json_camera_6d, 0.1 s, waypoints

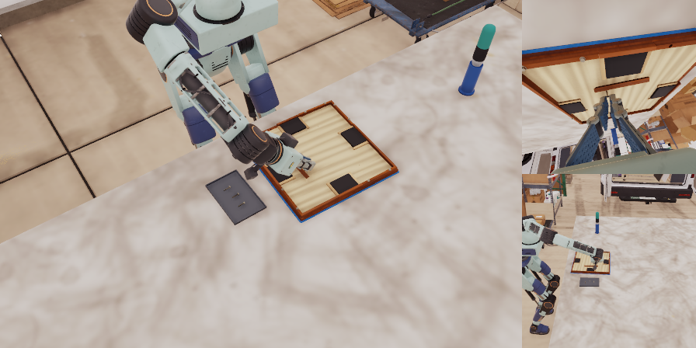R 119 -29 1376, 52 13 84, -64 -59 49, 6. Base. Camera 1099, -1 -63 -78
{"arm": {"position": [0.119, -0.029, 1.376], "rotation": [-0.564, 0.794, 0.227, -0.640, -0.594, 0.487], "gripper": 0.006}, "base": [0.000, 0.000, 0.000]}

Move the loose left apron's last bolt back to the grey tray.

{"arm": {"position": [0.119, -0.030, 1.375], "rotation": [-0.543, 0.799, 0.261, -0.641, -0.594, 0.487], "gripper": 0.000}, "base": [0.000, 0.000, 0.000]}
